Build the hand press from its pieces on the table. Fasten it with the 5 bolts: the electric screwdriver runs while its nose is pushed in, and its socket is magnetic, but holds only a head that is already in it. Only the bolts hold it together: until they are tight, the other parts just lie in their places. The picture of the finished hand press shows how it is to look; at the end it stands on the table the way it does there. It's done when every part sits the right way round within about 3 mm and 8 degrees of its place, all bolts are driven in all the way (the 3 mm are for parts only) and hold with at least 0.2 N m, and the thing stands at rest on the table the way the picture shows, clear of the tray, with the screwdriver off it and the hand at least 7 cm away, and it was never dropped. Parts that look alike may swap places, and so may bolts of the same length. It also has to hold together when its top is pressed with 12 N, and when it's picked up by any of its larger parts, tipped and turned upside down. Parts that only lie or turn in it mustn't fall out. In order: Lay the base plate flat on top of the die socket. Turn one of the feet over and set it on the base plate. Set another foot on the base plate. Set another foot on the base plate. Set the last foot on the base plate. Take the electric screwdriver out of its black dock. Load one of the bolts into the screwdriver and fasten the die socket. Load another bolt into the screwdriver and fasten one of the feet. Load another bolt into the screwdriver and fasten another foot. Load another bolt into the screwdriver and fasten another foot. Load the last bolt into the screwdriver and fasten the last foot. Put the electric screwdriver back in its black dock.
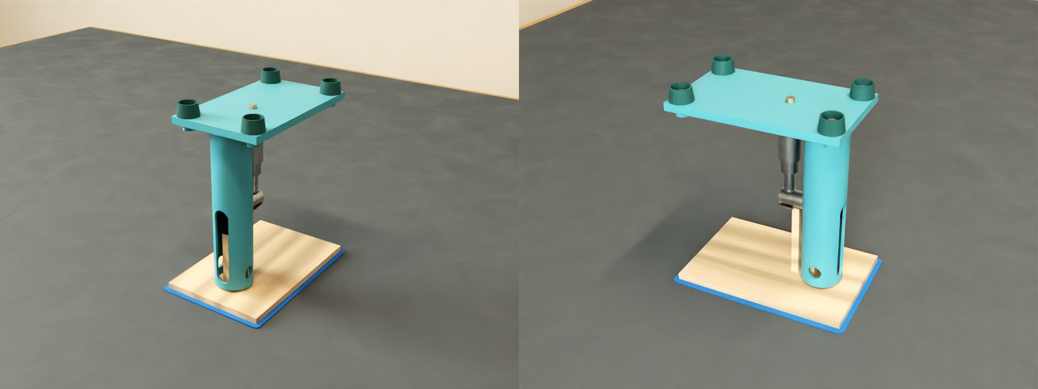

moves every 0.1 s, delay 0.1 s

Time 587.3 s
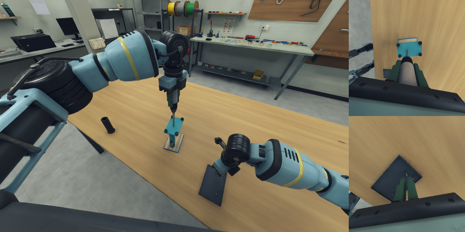C544 R555641297499600500587500549006e620584255 L501577345500600500559500581032e437535304

L500502500
L500502500
L500502500
hold
hold
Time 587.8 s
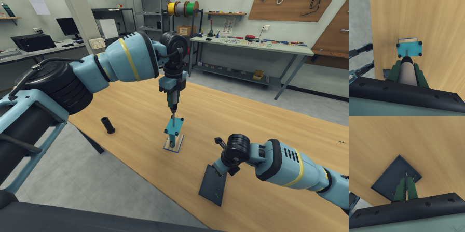C544 R555641297499600500587500549006e620584256 L501578345500600500559500581032e437535305

hold
L500502500
hold
hold
Le500508501
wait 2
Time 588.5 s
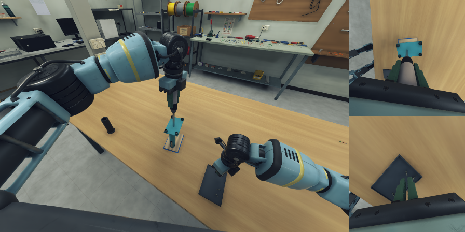C544 R555641297499600500587501549006e620584255 L501578345500600500559500581032e437537305

hold
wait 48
L500503500
L500505500
L500507500
